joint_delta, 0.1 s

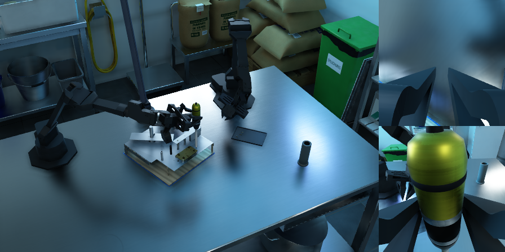R joints 46 33 61 69 49 101, 409 89 263, -5 95 -32, 100 5 1, 34. L joints 22 -5 133 25 67 -45, 243 310 65, -33 -29 -90, 73 52 -44, 13. Camera 1635 -504 1308, -71 32 -63, 42 91 -1

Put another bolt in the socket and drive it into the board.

R502500509508495489495 L503505500441463390499
